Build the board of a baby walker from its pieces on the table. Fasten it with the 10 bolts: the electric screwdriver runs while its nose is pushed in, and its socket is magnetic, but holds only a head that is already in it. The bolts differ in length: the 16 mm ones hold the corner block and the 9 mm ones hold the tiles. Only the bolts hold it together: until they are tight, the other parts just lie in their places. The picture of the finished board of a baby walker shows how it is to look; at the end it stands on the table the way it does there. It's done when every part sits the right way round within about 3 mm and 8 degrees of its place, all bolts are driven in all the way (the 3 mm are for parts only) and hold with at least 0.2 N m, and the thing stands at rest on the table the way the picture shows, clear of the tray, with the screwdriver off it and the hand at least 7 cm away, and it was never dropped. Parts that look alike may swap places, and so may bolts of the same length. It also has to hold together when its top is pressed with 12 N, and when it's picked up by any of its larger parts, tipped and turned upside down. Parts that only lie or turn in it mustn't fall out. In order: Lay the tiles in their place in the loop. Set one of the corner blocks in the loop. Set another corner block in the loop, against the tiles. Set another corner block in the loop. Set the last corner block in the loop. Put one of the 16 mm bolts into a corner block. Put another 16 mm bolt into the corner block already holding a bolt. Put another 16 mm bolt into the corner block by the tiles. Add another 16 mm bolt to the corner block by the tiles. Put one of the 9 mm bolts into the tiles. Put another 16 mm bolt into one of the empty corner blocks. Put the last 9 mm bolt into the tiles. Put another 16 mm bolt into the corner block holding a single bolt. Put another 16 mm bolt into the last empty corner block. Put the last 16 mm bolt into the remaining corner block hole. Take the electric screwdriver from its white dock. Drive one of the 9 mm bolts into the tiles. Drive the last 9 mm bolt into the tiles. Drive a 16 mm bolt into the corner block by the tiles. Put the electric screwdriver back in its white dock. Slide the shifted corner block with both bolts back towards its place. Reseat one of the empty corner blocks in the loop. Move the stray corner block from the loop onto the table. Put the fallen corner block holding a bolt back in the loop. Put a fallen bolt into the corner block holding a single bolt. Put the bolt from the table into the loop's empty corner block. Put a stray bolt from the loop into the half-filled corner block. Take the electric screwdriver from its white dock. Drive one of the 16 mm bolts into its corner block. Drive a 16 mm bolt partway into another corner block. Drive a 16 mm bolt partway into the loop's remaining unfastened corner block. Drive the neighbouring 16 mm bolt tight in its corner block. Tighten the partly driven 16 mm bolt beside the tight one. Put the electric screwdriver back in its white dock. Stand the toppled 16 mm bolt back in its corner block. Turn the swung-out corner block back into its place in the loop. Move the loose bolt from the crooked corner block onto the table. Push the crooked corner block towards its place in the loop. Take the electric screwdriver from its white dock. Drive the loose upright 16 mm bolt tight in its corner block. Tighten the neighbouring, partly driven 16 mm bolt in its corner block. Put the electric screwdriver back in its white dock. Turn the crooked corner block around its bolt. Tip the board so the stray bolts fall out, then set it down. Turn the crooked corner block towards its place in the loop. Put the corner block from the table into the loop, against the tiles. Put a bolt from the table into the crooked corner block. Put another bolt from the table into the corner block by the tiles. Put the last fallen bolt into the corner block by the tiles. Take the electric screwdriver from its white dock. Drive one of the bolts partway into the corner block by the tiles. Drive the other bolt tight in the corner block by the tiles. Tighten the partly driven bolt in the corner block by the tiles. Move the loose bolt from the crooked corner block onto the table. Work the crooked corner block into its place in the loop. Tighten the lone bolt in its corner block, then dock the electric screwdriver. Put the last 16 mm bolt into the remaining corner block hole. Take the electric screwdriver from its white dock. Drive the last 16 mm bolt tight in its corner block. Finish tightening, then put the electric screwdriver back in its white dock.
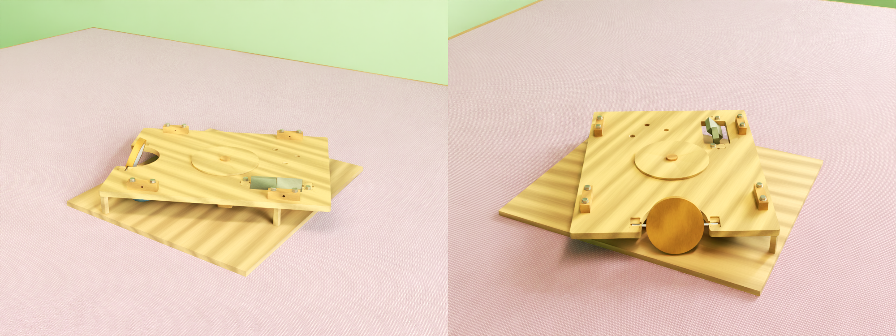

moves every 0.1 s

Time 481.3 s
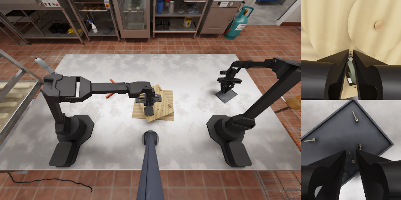C560 R639666355500592460400500502014 L498657321506600503600494507006 E500560

L501500503
R501502499
hold
hold
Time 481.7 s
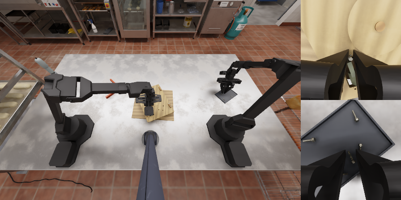C560 R639667355500592460400500502014 L498657322506600503600494507006 E500560

R501501500501500500486
hold
hold
R502501499
